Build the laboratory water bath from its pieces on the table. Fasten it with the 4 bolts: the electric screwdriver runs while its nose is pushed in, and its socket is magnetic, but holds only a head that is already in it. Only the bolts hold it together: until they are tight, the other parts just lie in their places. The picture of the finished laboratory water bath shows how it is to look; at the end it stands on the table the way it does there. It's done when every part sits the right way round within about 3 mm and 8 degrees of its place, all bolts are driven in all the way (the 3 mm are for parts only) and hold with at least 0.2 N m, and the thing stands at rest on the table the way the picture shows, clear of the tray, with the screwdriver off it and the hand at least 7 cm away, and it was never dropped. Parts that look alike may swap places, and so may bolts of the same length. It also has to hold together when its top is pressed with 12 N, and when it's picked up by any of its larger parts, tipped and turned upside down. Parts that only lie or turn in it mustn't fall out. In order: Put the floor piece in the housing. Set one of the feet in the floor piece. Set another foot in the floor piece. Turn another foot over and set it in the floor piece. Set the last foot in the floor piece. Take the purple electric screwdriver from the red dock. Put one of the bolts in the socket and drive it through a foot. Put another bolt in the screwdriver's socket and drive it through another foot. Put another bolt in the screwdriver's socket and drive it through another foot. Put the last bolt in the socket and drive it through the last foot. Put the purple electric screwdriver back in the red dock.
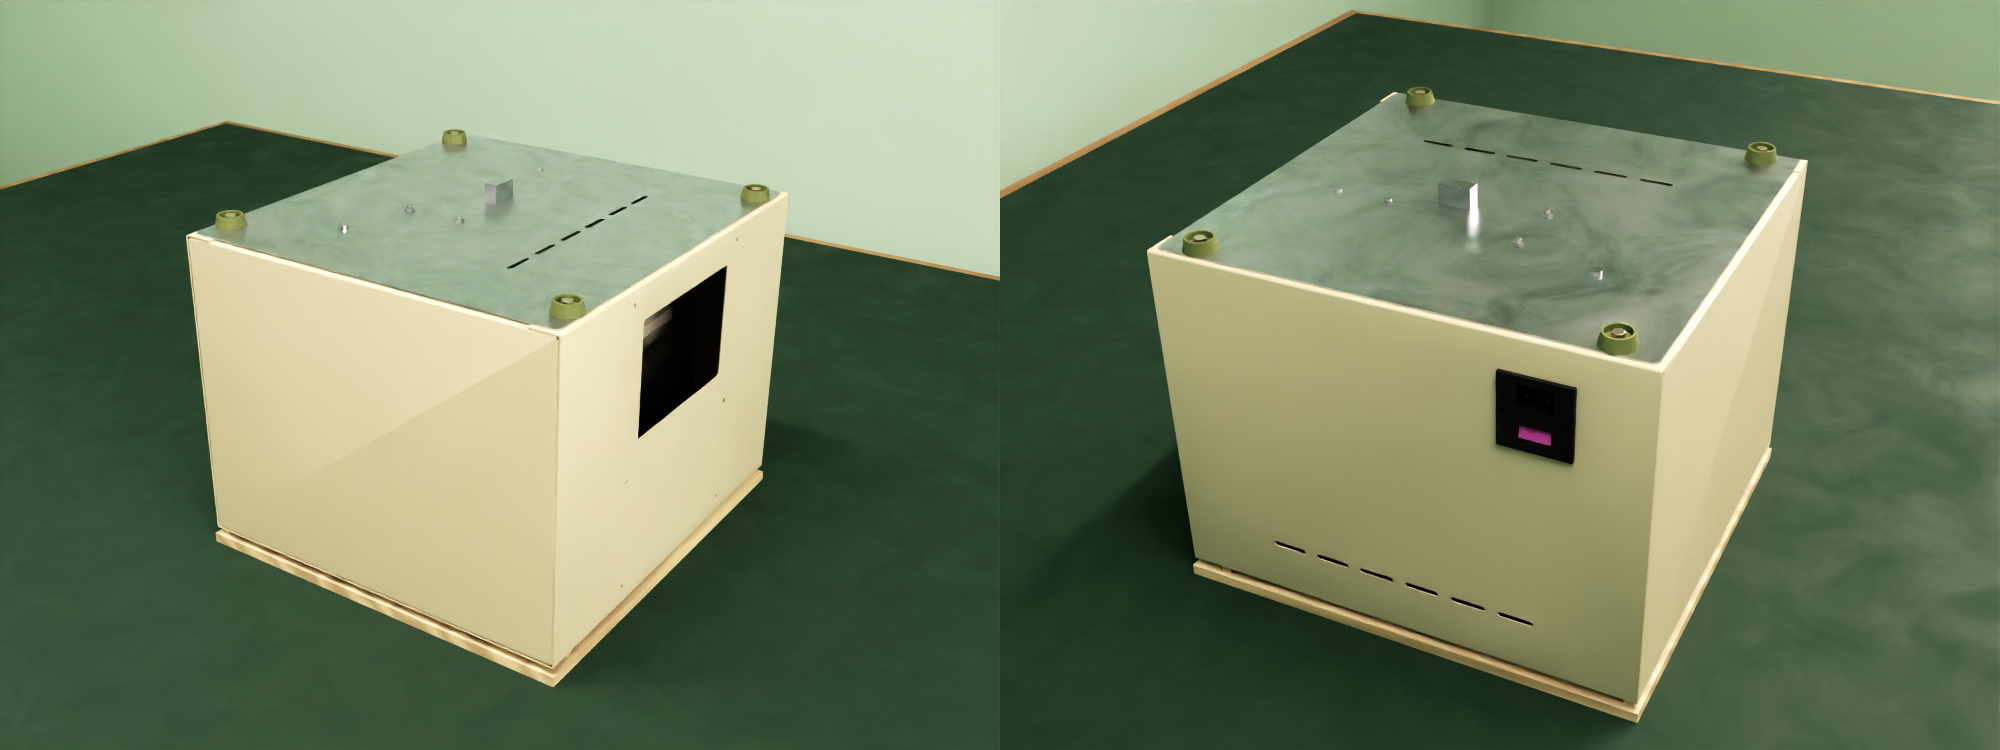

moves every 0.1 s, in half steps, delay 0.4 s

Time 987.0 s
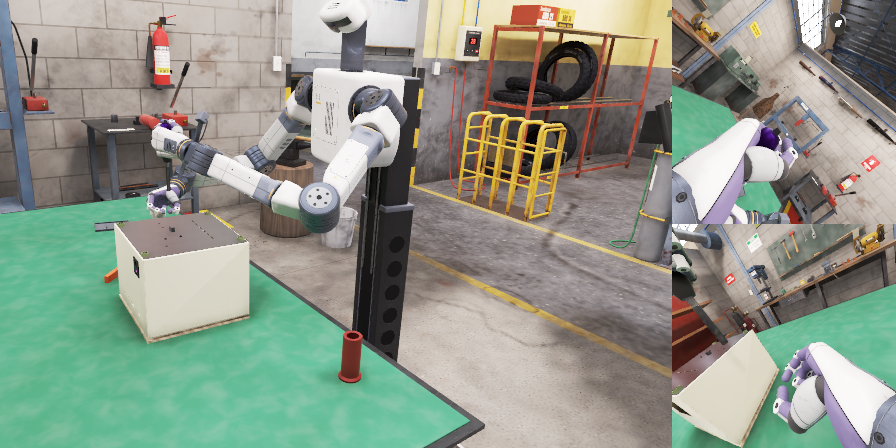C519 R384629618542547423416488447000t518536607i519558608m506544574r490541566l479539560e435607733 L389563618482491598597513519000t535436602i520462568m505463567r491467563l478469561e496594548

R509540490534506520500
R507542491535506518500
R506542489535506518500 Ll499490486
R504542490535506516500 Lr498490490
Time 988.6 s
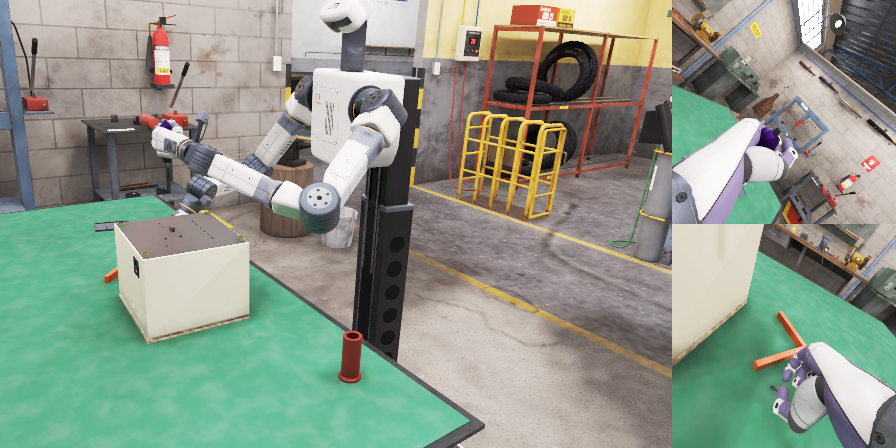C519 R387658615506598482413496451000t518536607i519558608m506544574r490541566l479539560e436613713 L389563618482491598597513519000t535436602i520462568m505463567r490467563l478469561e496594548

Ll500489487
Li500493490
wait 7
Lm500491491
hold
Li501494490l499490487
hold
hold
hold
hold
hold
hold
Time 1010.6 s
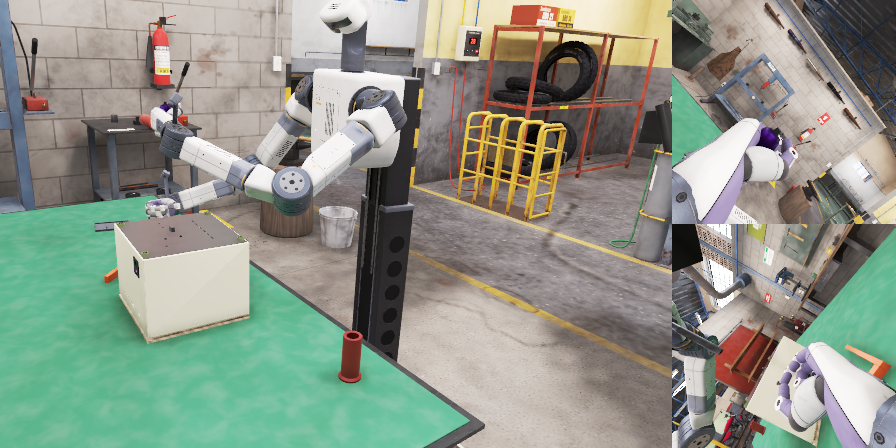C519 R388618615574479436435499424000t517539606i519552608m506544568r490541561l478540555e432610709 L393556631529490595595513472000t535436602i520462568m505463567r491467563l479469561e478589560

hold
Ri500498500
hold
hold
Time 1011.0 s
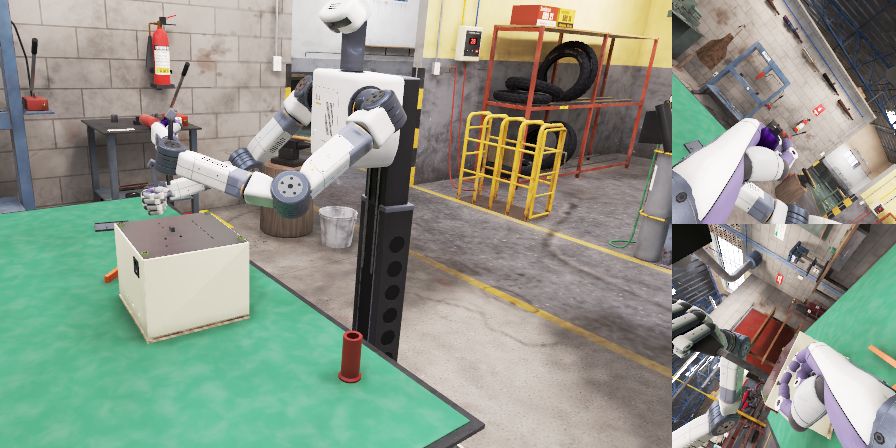C519 R388610614582479446445498417000t517539606i519552608m506544568r490541561l478540555e428607707 L393564631536490593593513466000t535436602i520462568m505463568r491467563l478469561e477591563

Lr498490490
hold
L500500500
Rt501502499
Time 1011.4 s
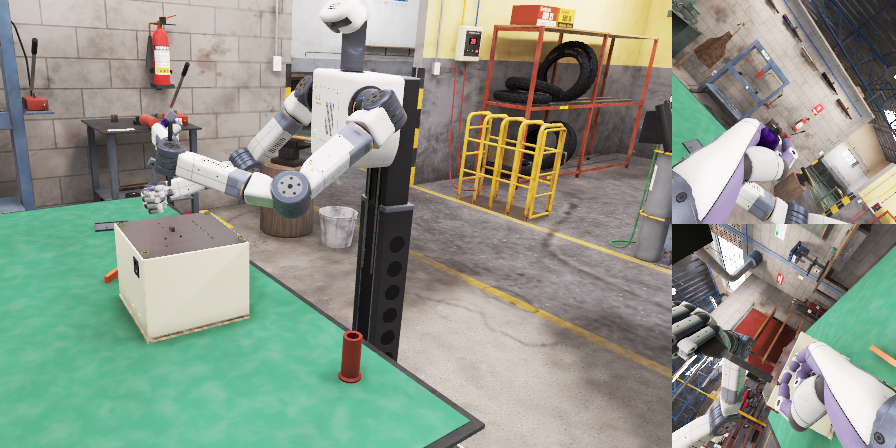C519 R389610615582479446445498417000t517539606i519552608m506544568r490541561l478540555e428607708 L393564631536490593593513465000t535436602i520462568m506463567r491467563l478469561e477591563

hold
hold
R500498500
hold
Ri500498498
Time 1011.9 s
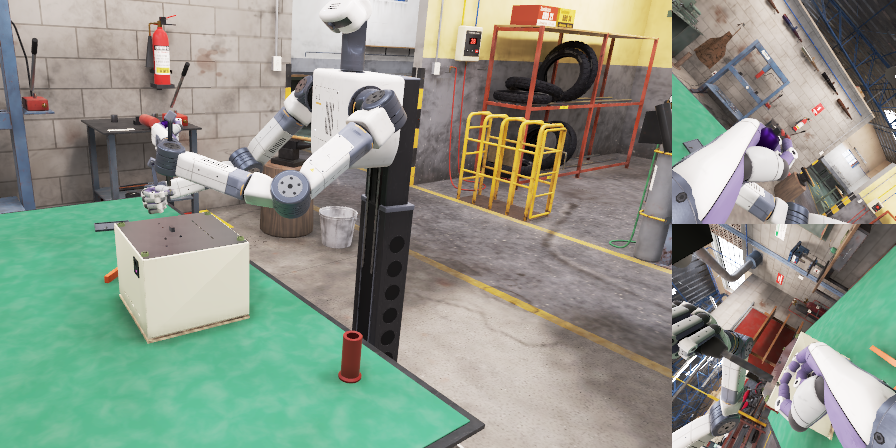C519 R389610615582479446445498417000t517539606i519552608m506544568r490541561l478540555e428607707 L393564631536490593593513465000t535436602i520462568m506463567r490467563l478469561e477591563

R500500500
hold
hold
hold
hold
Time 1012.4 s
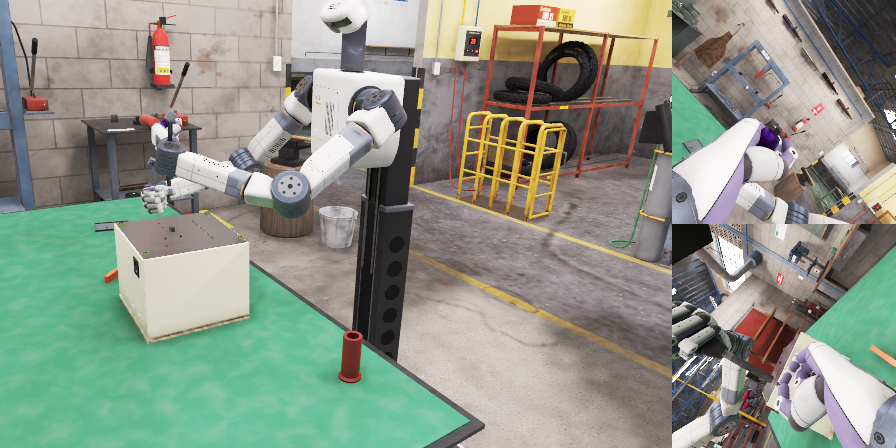C519 R389609615582479446445498417000t518539606i519552608m506544568r490541561l478540555e428607707 L393564631536490593593513465000t535436602i520462568m506463567r490467563l478469561e477591563

hold
Lr499489490
hold
hold
hold
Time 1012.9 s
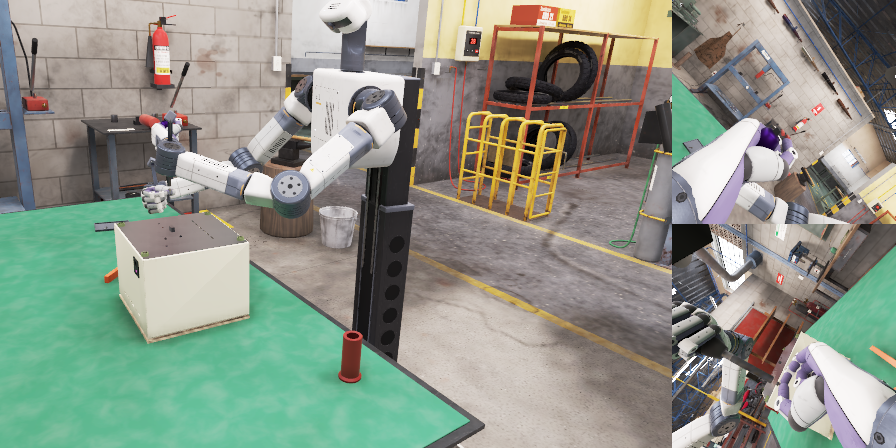C519 R388609615582479446445498417000t518539606i519552608m506544568r490541561l478540555e428607707 L393564631536490593593513465000t535436602i520462567m506463567r490467563l478469561e477591563

hold
hold
hold
hold
hold
Ll499490487
hold
hold
hold
Lr499489491
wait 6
Li500494490
hold
hold
Ll499489487
hold
Lr498490490
hold
hold
hold
hold
Rt500502499
Lm499491491
Li501493491r499489490
hold
Ll500489487
hold
hold
hold
Lm500491491
hold
hold
hold
hold
Ll499490487
Lr499489491
hold
hold
R498498501499502498500 Lm500490492
R497496503499506492500
R495494504499510487500
R498492505497512488500
R500492504498510490500
R501494502
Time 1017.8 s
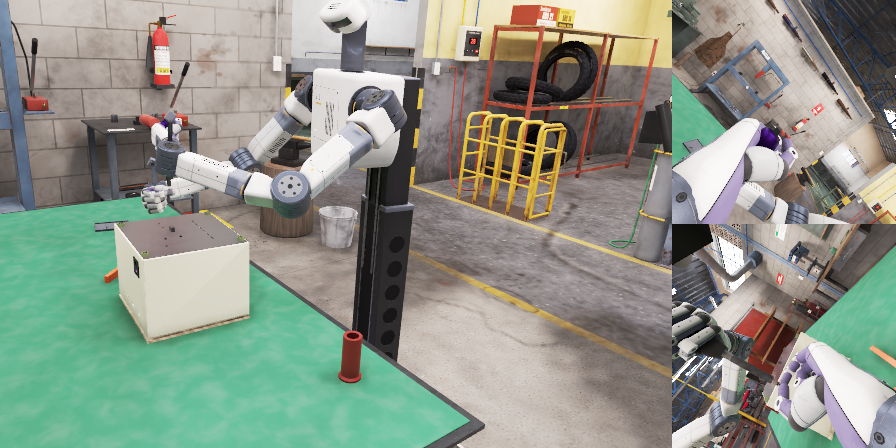C519 R388609615581479446444498417000t518539606i519552608m506544568r490541561l478540555e428607707 L393564631536490593593513465000t535436602i520462568m505463567r491467563l478469561e477591563

hold
R499498498 Lm500491491
hold
hold
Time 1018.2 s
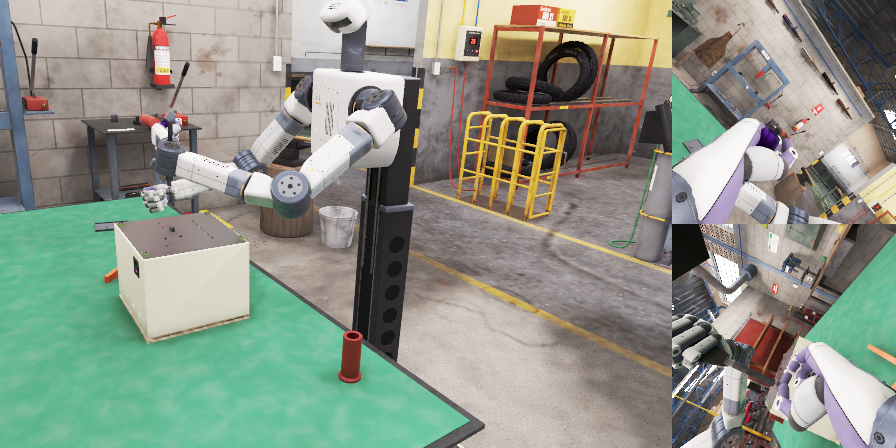C519 R387608615575472440438502421000t518539606i519552608m506544568r490541561l478540555e432610711 L393564631536490593593513465000t535436602i520462568m505463568r491467563l478469561e477591563

Lr499490490
hold
hold
hold
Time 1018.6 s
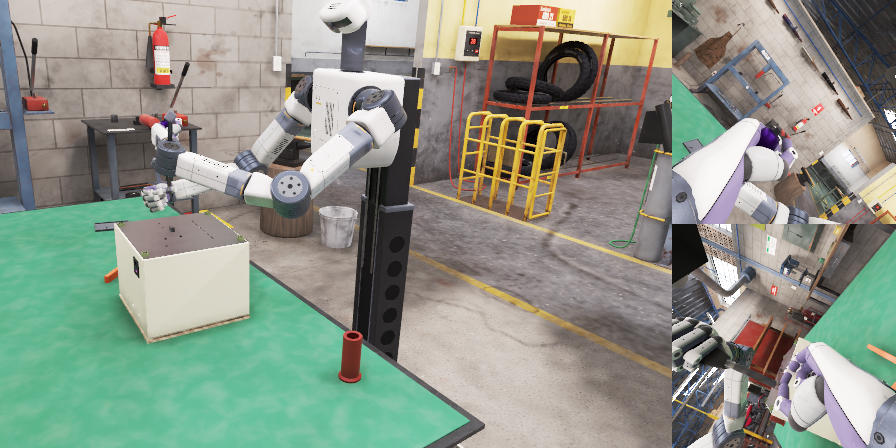C519 R387607615575471440438502421000t518539606i519552608m506544568r490541561l478540555e432610711 L393564631536490593593513465000t535436602i520462568m506463567r490467563l478469561e477591563

hold
Lr498489490
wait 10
R503502501
hold
R501502502
hold
Lr499489491
hold
hold
Li501494490
hold
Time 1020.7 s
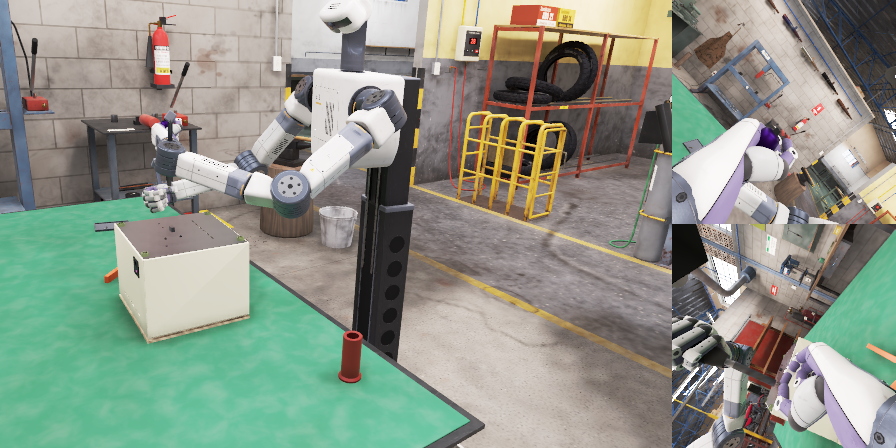C519 R387608615575471440438502421000t518539606i519552608m506544568r490541561l478540555e432610711 L393564631536490593593513465000t535436602i520462568m506463567r491467563l478469561e477591563

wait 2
R502498499 Ll499489488
R504496500
hold
Lr499490490
hold
Ll499490487
hold
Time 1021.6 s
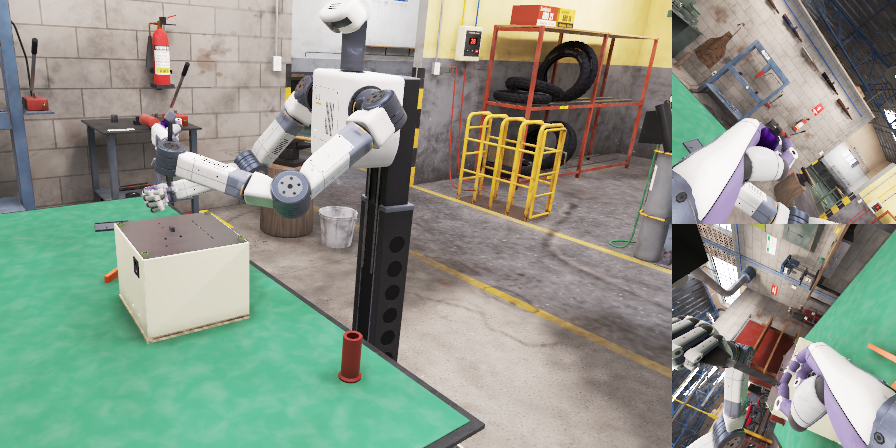C519 R388607615575471440438502421000t518539606i519552608m506544568r490541561l478540555e432610711 L393564631536490593593513465000t535436602i520462568m506463567r491467563l478469561e477591563

Li501493491
hold
hold
hold
hold
R499500498
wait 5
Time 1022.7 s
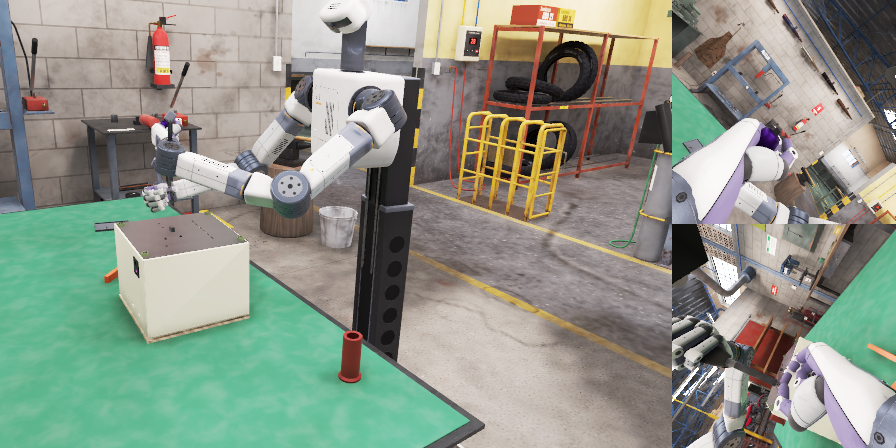C519 R388607615575471440438502421000t518539606i519552608m506544568r490541561l478540555e432610711 L393564631536490593593513465000t535436602i520462568m506463567r491467563l478469561e477591563

hold
Ll499490486
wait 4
R498498501
R498494501 Li500493491l500489487
hold
hold
hold
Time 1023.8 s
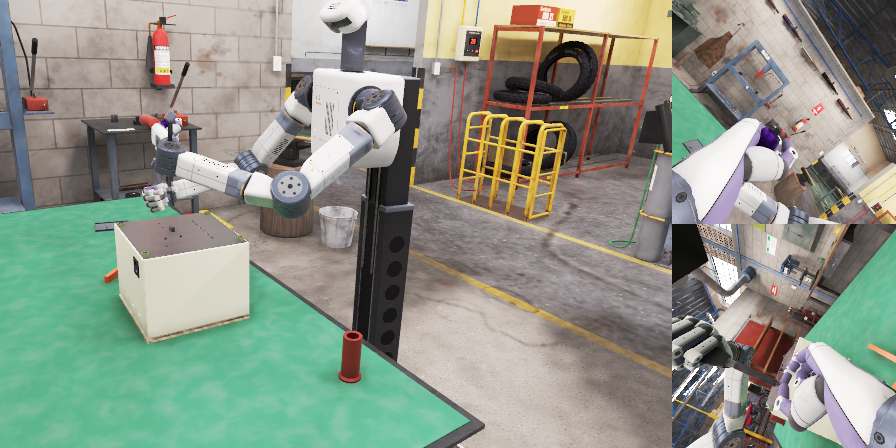C519 R388607615575471440438502421000t518539606i519552608m506544568r490541561l478540555e432610711 L393564631536490593593513465000t535436602i520462568m506463567r491467563l478469560e477591563

hold
hold
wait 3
R500500500 Ll499490487
R501502502 Lr498489490
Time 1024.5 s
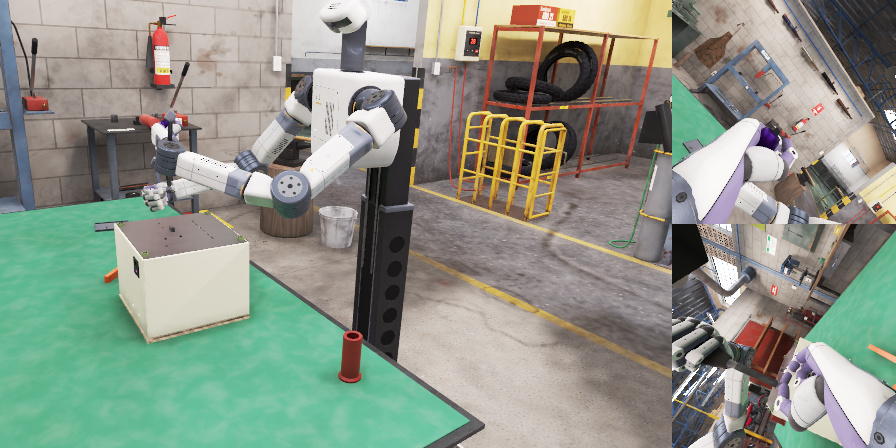C519 R387607615575471440438502421000t517539606i519552608m506544568r490541561l478540555e432610711 L393564631536491593593513465000t535436602i520462568m506463567r491467563l478469561e477591563

R501504502 Li501493491
R501506502
R501510502
R501512502
R500510500
R500508500 Lr499489491
hold
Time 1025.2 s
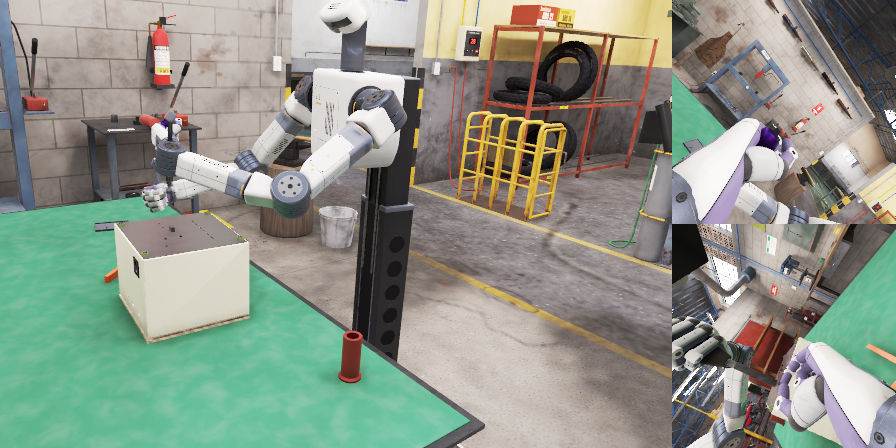C519 R387608615575471440438502421000t517539606i519552608m506544568r490541561l478540555e432610711 L393564631536490593593513465000t535436602i520462568m506463567r490467563l478469561e477591563

hold
hold
hold
hold
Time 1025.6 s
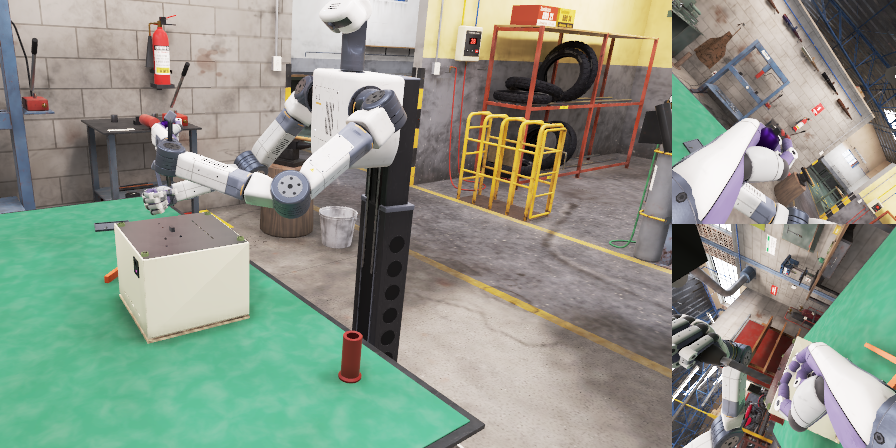C519 R387610616575471440438502421000t517539606i519552608m506544568r490541561l478540555e432610710 L393564631536490593593513465000t535436602i520462568m506463567r491467563l478469561e477591563

hold
hold
hold
hold
hold
hold
hold
Li501494490r499490490
hold
hold
hold
hold
hold
hold
hold
Li501493491m499490491
hold
hold
hold
hold
Lr498489491
hold
hold
hold
hold
Lm500491492
hold
hold
hold
hold
hold
Lr499489490
Lm500491491
Li500493491
hold
hold
hold
hold
hold
hold
hold
Li501493491
hold
hold
hold
hold
Lm501490492
hold
hold
hold
Lm500491491
hold
Lm499491491
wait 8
Li501494490l500489487
hold
hold
hold
hold
hold
hold
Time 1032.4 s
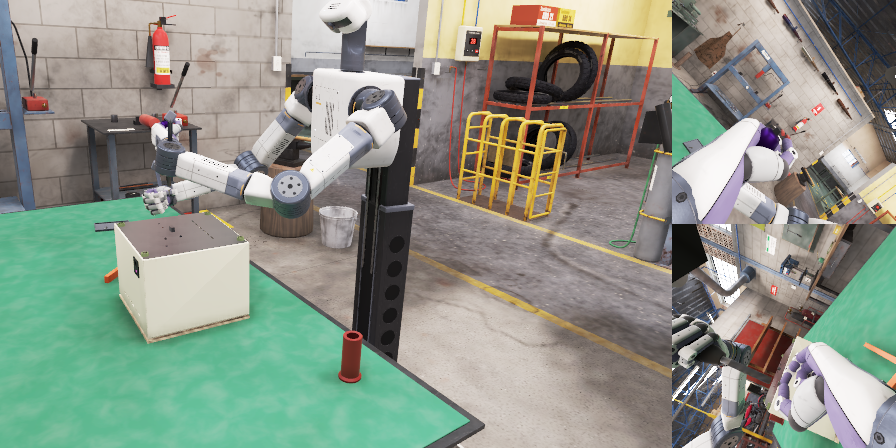C519 R387610616575471440438502421000t517539606i519552608m506544568r490541561l478540555e432610710 L393564631536490593593513465000t535436602i520462568m505463567r491467563l478469561e477591563

Ll499490487
hold
hold
Li501493491
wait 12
Li500493491
hold
R502496499500498500500
R504490498500496500500
R504488498500494500500
R504490498
R502492499
R500494500
hold
Li501493491
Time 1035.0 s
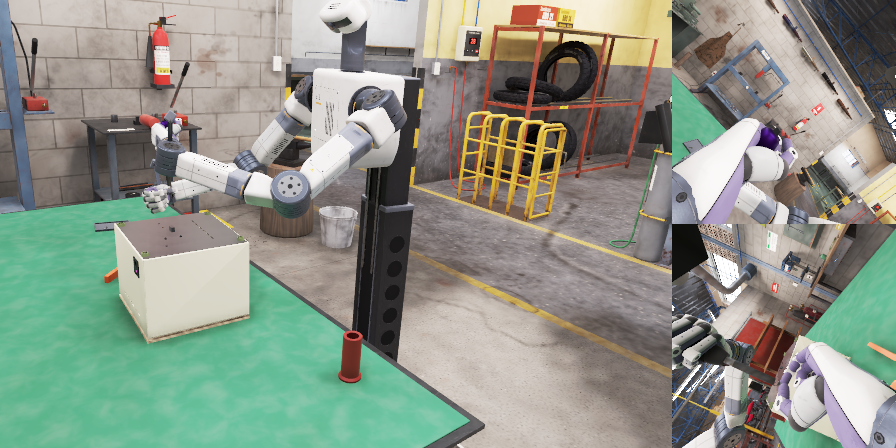C519 R388608615577471443441502420000t517539606i519552608m506544568r490541561l478540555e431610710 L393564631536490593593513465000t535436602i520462568m505463567r491467563l478469561e477591563

hold
hold
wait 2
Lm500490492r499490490
hold
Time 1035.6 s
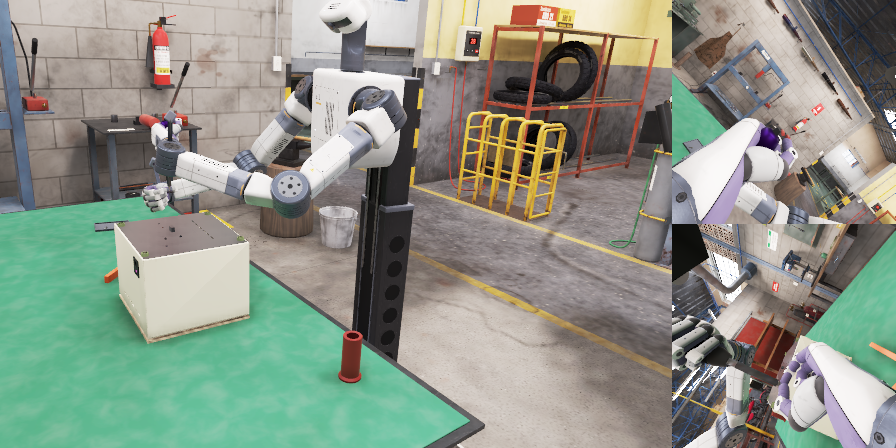C519 R388607615577471443441502420000t517539606i519552608m506544568r490541561l478540555e431610710 L393564631536490593593513465000t535436602i520462568m506463567r491467563l478469561e477591563

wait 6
Lm500491491
hold
hold
Ll499489488
hold
hold
hold
Li501494490l499490487
hold
R500496500
hold
hold
R500498500500492500500
R499498498500478500500
R499498498500484500500e474478478
R500500500500504500500
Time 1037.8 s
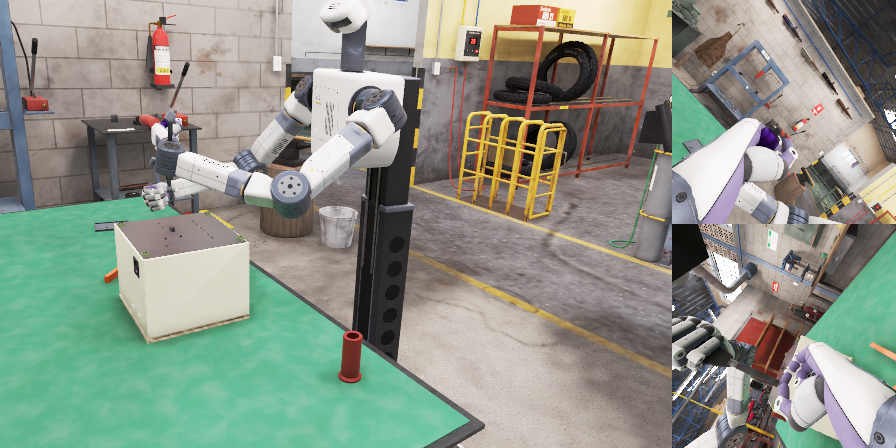C519 R388607615577471443441502419000t517539606i519552608m506544568r490541561l478540555e431610710 L393564631536490593593513465000t535436602i520462567m506463567r491467563l478469561e477591563

R503502503501524502500
R505500507498532501500t501502499 Li501493491
R502498504500520500500
R500500500500496500500
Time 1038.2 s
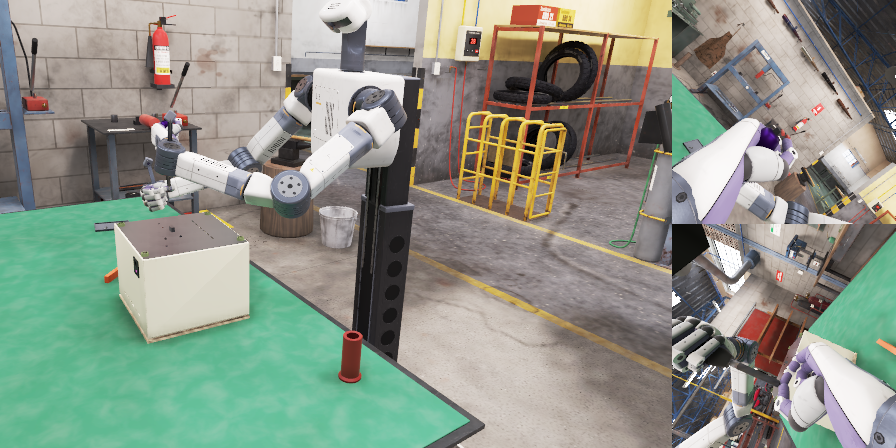C519 R388606615581471449448502415000t517539606i519552608m506544568r490541561l478540555e427607707 L393564631536490593593513465000t535436602i520462567m506463567r491467563l478469561e477591563

R497498497500484500500 Lr498489491
hold
hold
hold
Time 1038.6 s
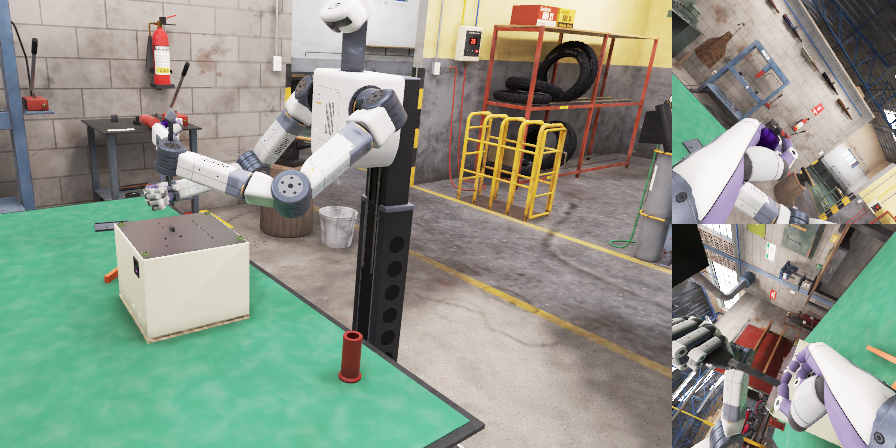C519 R388606616573472438436502424000t518539606i519552608m506544568r490541561l478540555e433611713 L394564631536490593593513465000t535436602i520462568m506463567r491467563l478469561e477591563

hold
hold
R500502500
R500504500
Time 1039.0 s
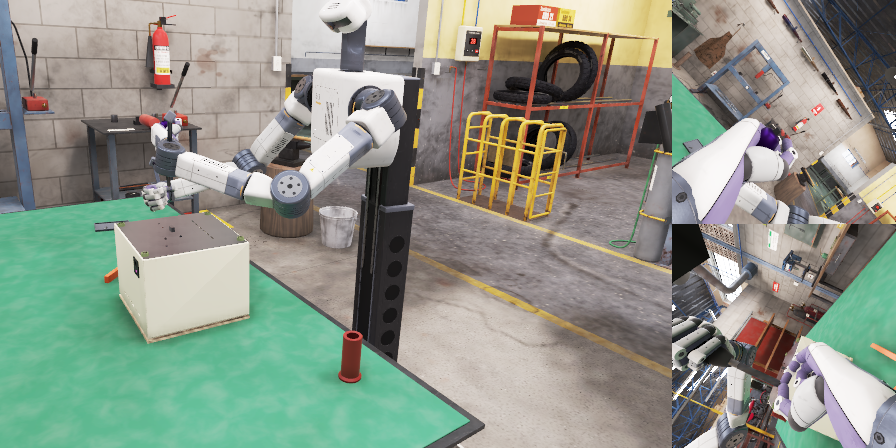C519 R388606615577471443441502419000t518539606i519552608m506544568r490541561l478540555e431609711 L394564631536490593593513465000t535436602i520462568m506463567r490467563l478469561e477591563

R500506500t500502499 Ll499490486
R500506500 Lr499489490
R502508499 Li500493491
R502508499
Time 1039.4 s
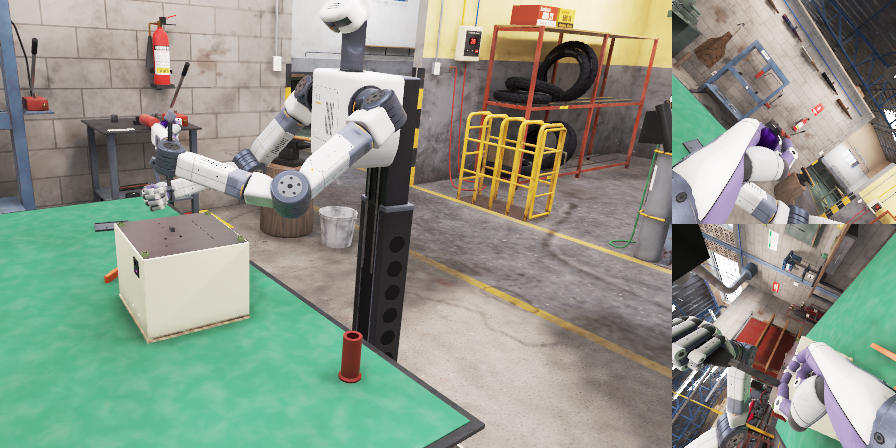C519 R388606615577471443441502419000t518539606i519552608m506544568r490541561l478540555e431609711 L393564631536490593593513465000t535436602i520462568m506463567r490467563l478469561e477591563

R502510499
R502508499
R500506500 Ll500489487
Ri500498499
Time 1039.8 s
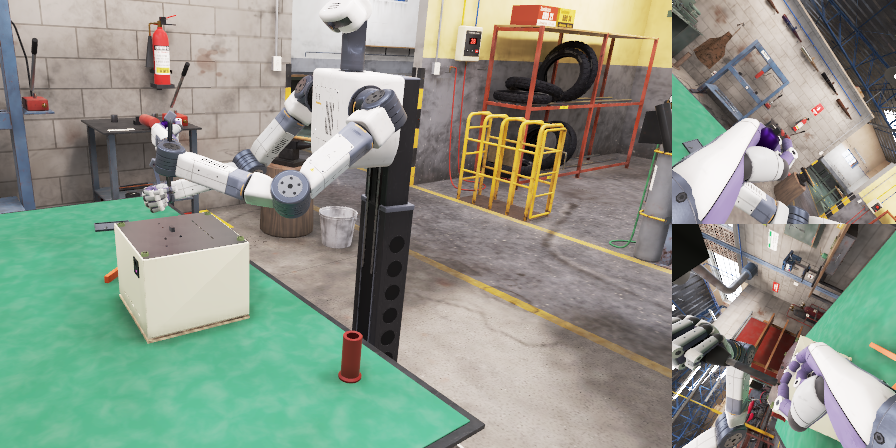C519 R388608615577471443441502420000t518539606i519552608m506544568r490541561l478540555e431609710 L393564631536490593593513465000t535436602i520462568m506463567r491467563l478469560e477591563

hold
hold
hold
Lm499491492
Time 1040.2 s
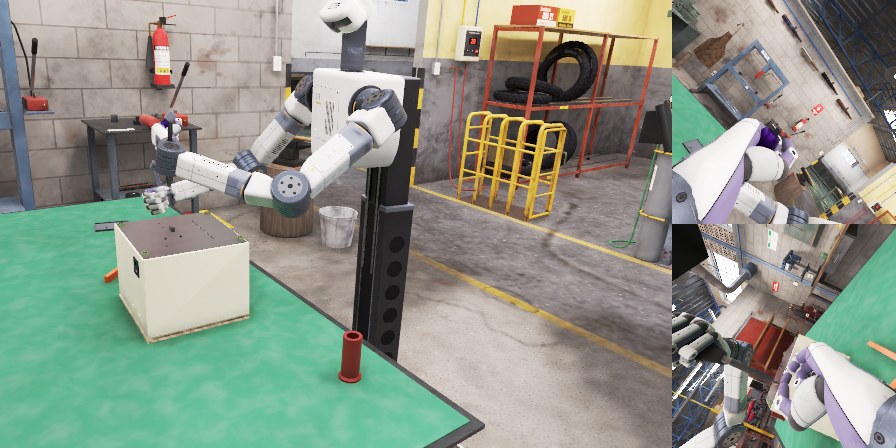C519 R388609615577471443441502419000t518540606i519551607m506544568r490541561l478540555e431610709 L393564631536490593593513465000t535436602i520462568m506463567r491467563l478469561e477591563

R500502500i500499500
Rt500499500i500503500m500500502r500500502l500500501 Li501494491
R499506503t500495501i499507501m500499504l500500502
R494510507i499508501r499500503
R486512512m500499503r500500502l500500502
R477514518t500498500m500500502r500500502
R470512521t500501500i500499500m500501502
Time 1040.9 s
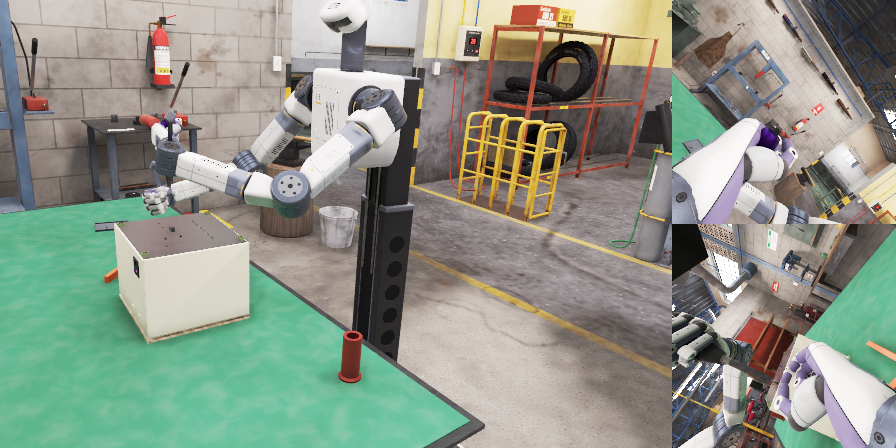C519 R388610615577471443441502419000t518539606i519554607m506543570r490541562l478540556e431609709 L393564631536490593593513465000t535436602i520462568m505463567r491467563l478469561e477591563

R462512529r500499501l501500501 Ll499490487
R462510529r500499501 Lm500491491
R471510523l500499501
R482506514l500499501
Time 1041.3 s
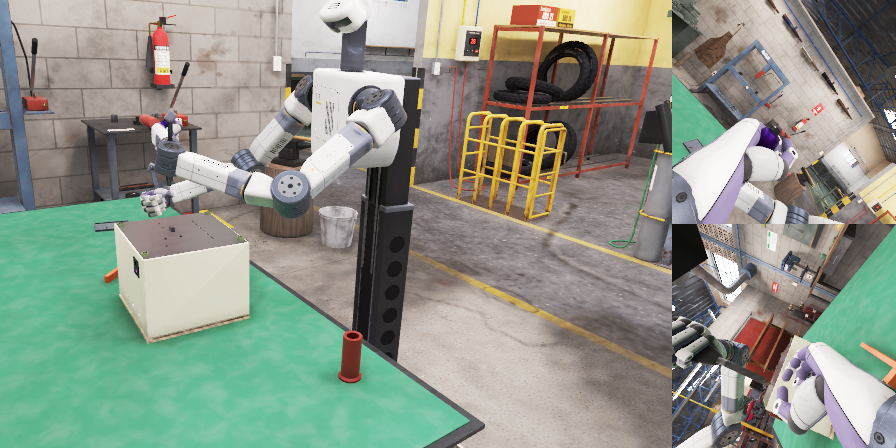C519 R384613618577471443441502420001t518535607i518559608m506543573r490541565l478540558e429608707 L393564631536490593593513465000t535436602i520462568m505463567r491467563l478469561e477591563

hold
hold
hold
hold
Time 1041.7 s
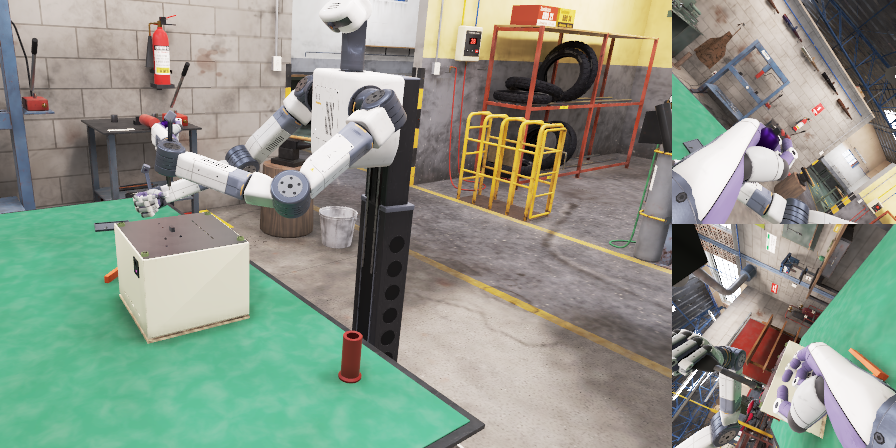C519 R378614623577471443441502420000t518536607i518558608m506543574r490540566l478539559e425604705 L393564631536490593593513465000t535436602i520462568m505463567r491467563l478469561e477591563

hold
hold
R500500500
hold
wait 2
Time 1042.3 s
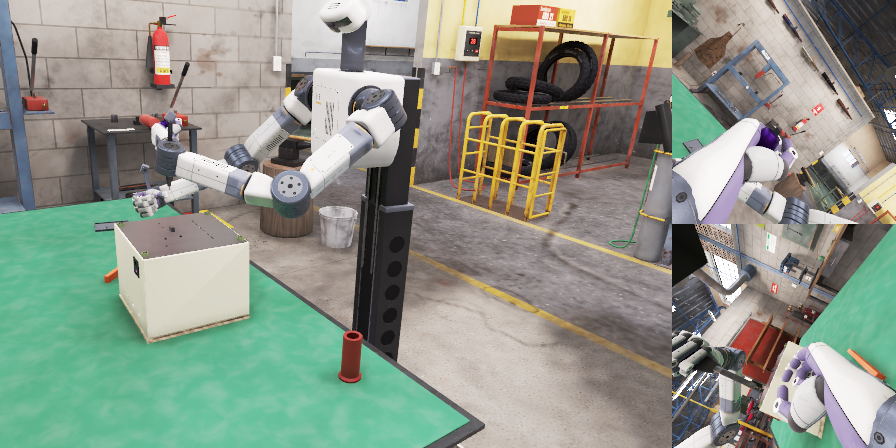C519 R377614623577471443441502419000t518537607i518558608m506543574r490540566l478539559e425604704 L393564631536490593593513465000t535436602i520462568m505463567r491467563l478469561e477591563

Lm500490492
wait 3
Li501494490
hold
Lm500491491
hold
hold
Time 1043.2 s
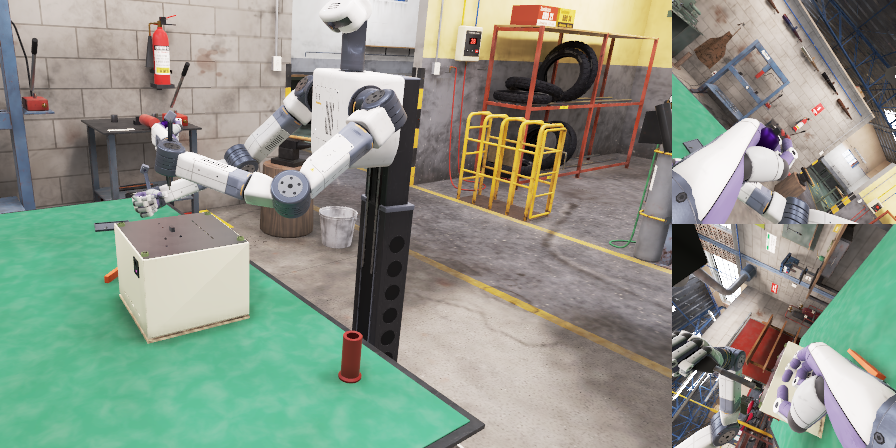C519 R377614623577471443441502419000t518537607i518558608m506543574r490540566l478539559e425604704 L393564631536490593593513465000t535436602i520462568m505463568r491467563l478469561e477591563

hold
hold
hold
hold
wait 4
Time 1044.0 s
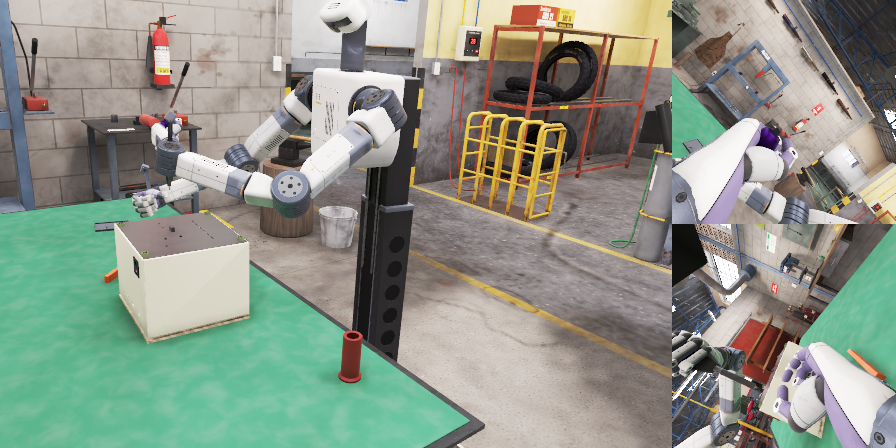C519 R377614623577471443441502419000t518537607i518558608m506543574r490540566l478539559e425604704 L393564631536490593593513465000t535436602i520462568m506463567r491467563l478469561e477591563

Li500493491
hold
hold
hold
hold
hold
hold
Li501493491
hold
Lr499490490
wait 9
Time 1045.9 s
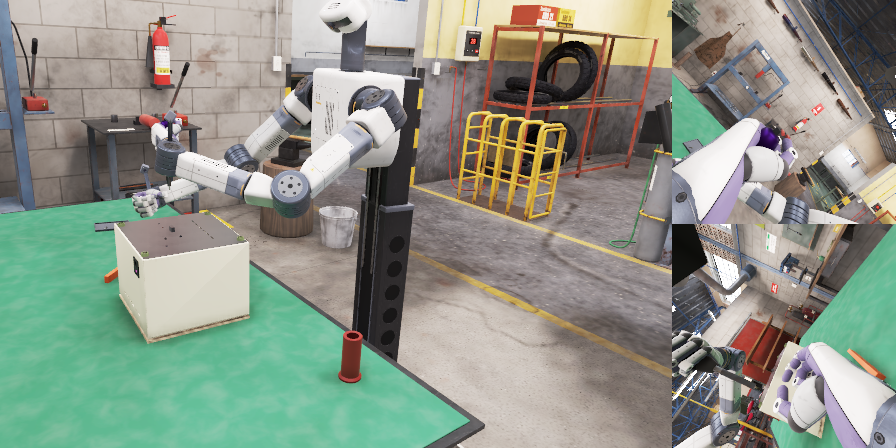C519 R377614623577471443441502419000t518537607i518558608m506543574r490540566l478539559e425604704 L393564631536490593593513465000t535436602i520462568m506463567r491467563l478469561e477591563

hold
hold
Ll500489487
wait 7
Lr499489491l499490487
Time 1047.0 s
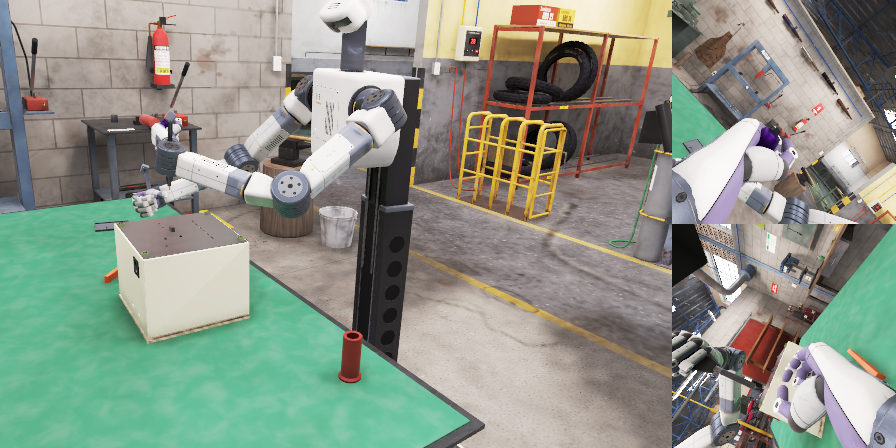C519 R377614623577471443441502419000t518537607i518558608m506543574r490540566l478539559e425604704 L393564631536490593593513465000t535436602i520462568m506463567r491467563l479469561e477591563

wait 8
Lr498490490
hold
hold
hold
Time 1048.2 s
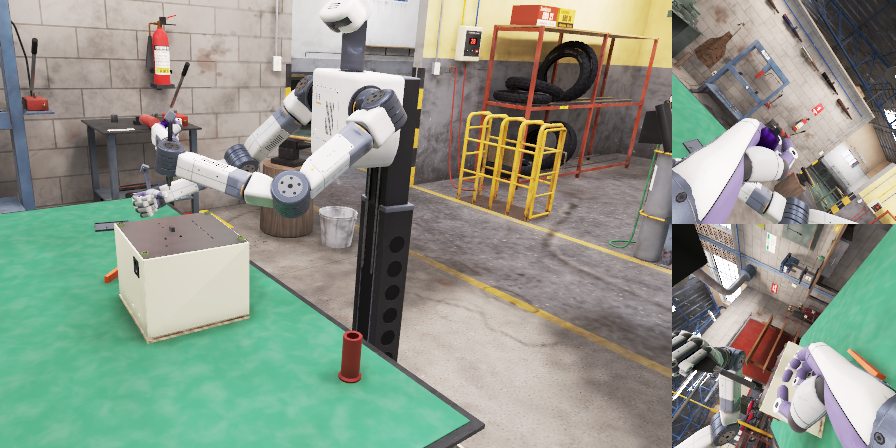C519 R377614623577471443441502419000t518537607i518558608m506543574r490540566l478539559e425604704 L393564631536490593593513465000t535436602i520462568m506463567r491467563l478469561e477591563

hold
hold
hold
hold
hold
Lr499489491
Lm499490492
hold
hold
Li501494490
hold
hold
Lm500491491
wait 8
Lr499490490
hold
Lm500490492
hold
hold
hold
hold
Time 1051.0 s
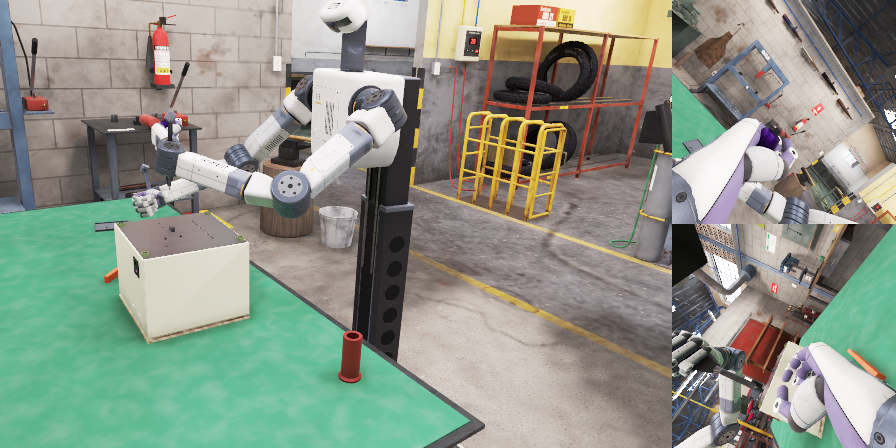C519 R377614623577471443441502419000t518537607i518558608m506543574r490540566l478539559e425604704 L393564631536490593593513465000t535436602i520462567m505463567r491467563l478469561e477591563

Li500493491
hold
hold
Lm500491491
hold
hold
hold
Li501493491
hold
Lr498489491
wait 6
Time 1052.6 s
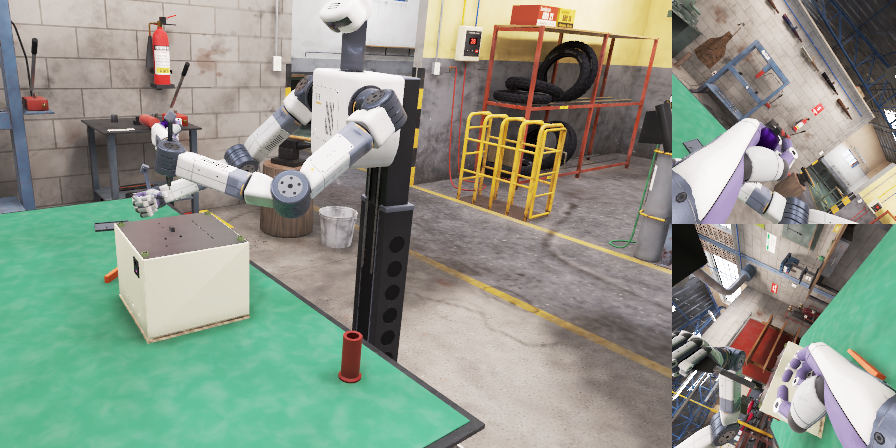C519 R377614623577471443441502419000t518537607i518558608m506543574r490540566l478539559e425604704 L393564631536490593593513465000t535436602i520462568m506463567r490467563l478469561e477591563

hold
hold
Lr499489490
hold
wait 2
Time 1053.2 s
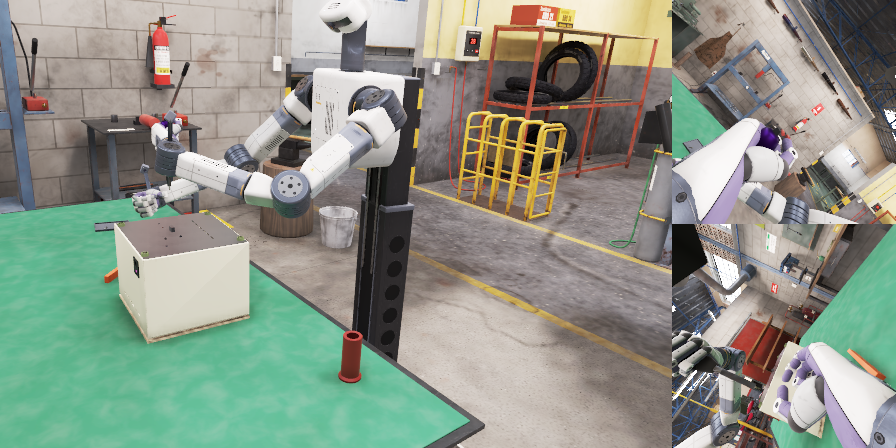C519 R377614623577471443441502419000t518537607i518558608m506543574r490540566l478539559e425604704 L393564631536490593593513465000t535436602i520462568m506463567r490467563l478469561e477591563

hold
hold
hold
hold
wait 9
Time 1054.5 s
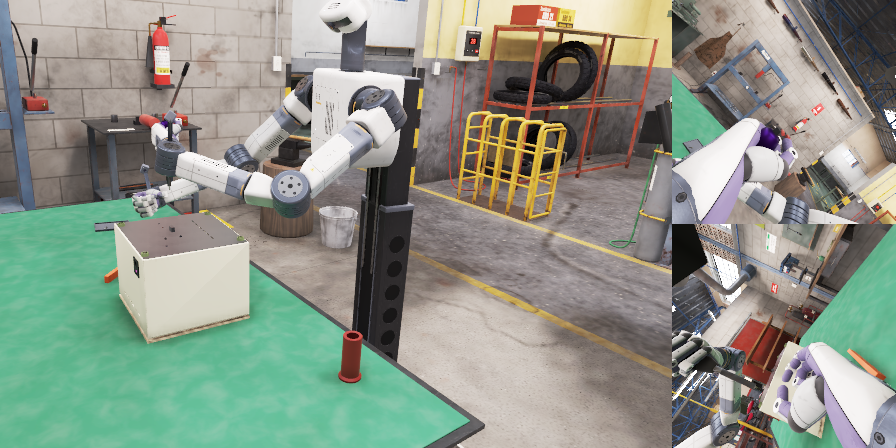C519 R377614623577471443441502419000t518537607i518558608m506543574r490540566l478539559e425604704 L393564631536490593593513465000t535436602i520462568m506463567r491467563l478469561e477591563

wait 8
Ll499490487
hold
hold
hold
hold
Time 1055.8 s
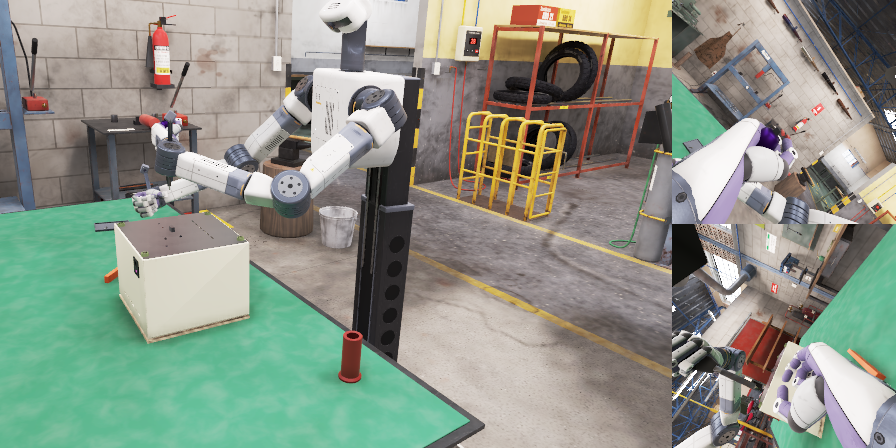C519 R377614623577471443441502419000t518537607i518558608m506543574r490540566l478539559e425604704 L393564631536490593593513465000t535436602i520462568m506463567r491467563l478469561e477591563

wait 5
Li501494490
hold
hold
Lm499490492
Ll499489487
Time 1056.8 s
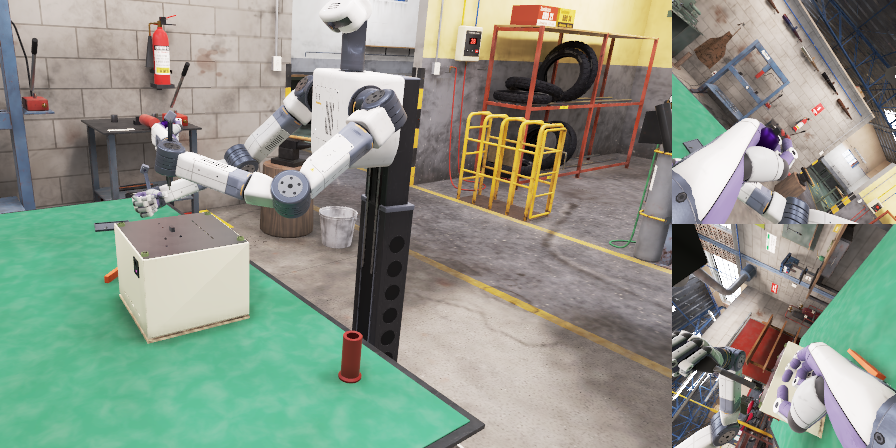C519 R377614623577471443441502419000t518537607i518558608m506543574r490540566l478539559e425604704 L393564631536490593593513465000t535436602i520462567m506463567r491467563l478469561e477591563

hold
hold
hold
hold
Li501493491m500490492
Ll500489487
hold
hold
Lm500491491
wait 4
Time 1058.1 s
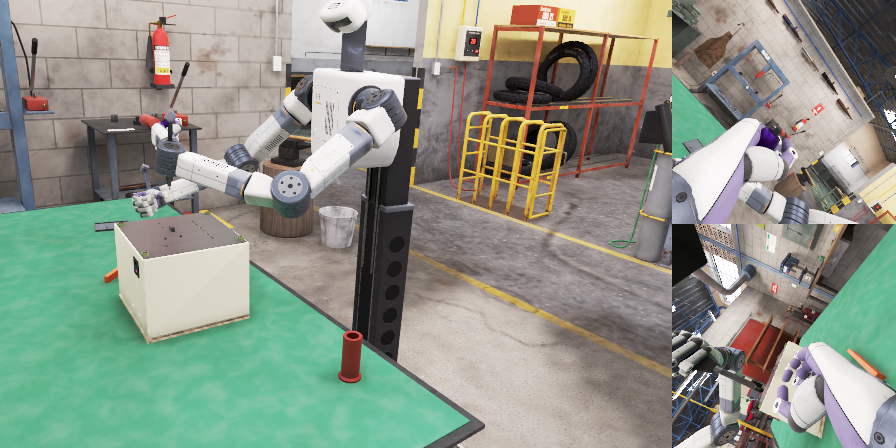C519 R377614623577471443441502419000t518537607i518558608m506543574r490540566l478539559e425604704 L393564631536490593593513465000t535436602i520462568m505463567r491467563l478469561e477591563

hold
Ll499490487
Li500493491
hold
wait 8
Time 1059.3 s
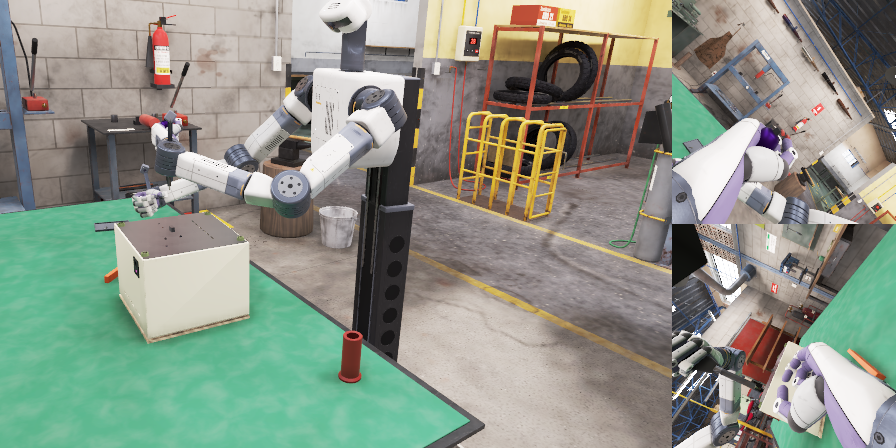C519 R377614623577471443441502419000t518537607i518558608m506543574r490540566l478539559e425604704 L393564631536490593593513465000t535436602i520462568m505463567r491467563l478469561e477591563

Lr499489491
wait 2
Li501494490
L502498499
L508496488498496501500e514500481
L519494473498490501500
L534492447498484501500
L550492427501480502500e576516438
